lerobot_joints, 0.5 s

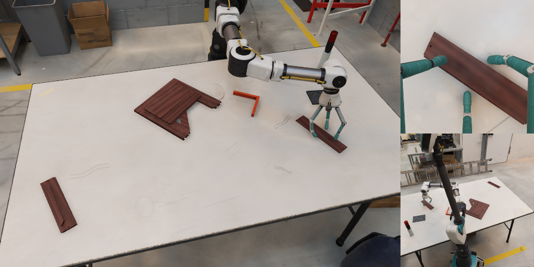R joints 101 68 -90 80 -104 79 44, 660 -503 786, 22 -20 -96, -83 48 -29, 79, tips 0 -46 200, 40 23 200, -40 23 199. Torso joints 204. Base. Camera 456 -1519 1783, -23 61 -76, 93 36 1
{"j1.pos": 101.0, "j2.pos": 67.9, "j3.pos": -90.5, "j4.pos": 79.9, "j5.pos": -104.3, "j6.pos": 79.1, "j7.pos": 43.7, "grip.pos": 45, "thumb_x.pos": 0.0, "thumb_y.pos": -46.2, "thumb_z.pos": 199.6, "index_x.pos": 40.0, "index_y.pos": 22.9, "index_z.pos": 199.8, "middle_x.pos": -39.6, "middle_y.pos": 23.0, "middle_z.pos": 199.4, "t1.pos": 203.5, "forward.pos": 0.0, "left.pos": 0.0, "turn_left.pos": 0.0}

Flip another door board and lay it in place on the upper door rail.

{"j1.pos": 100.3, "j2.pos": 67.9, "j3.pos": -90.6, "j4.pos": 79.9, "j5.pos": -104.4, "j6.pos": 78.4, "j7.pos": 44.0, "grip.pos": 43, "thumb_x.pos": 0.0, "thumb_y.pos": -43.2, "thumb_z.pos": 199.6, "index_x.pos": 37.0, "index_y.pos": 22.0, "index_z.pos": 199.8, "middle_x.pos": -37.1, "middle_y.pos": 21.1, "middle_z.pos": 200.0, "t1.pos": 203.5, "forward.pos": 0.0, "left.pos": 0.1, "turn_left.pos": 0.0}
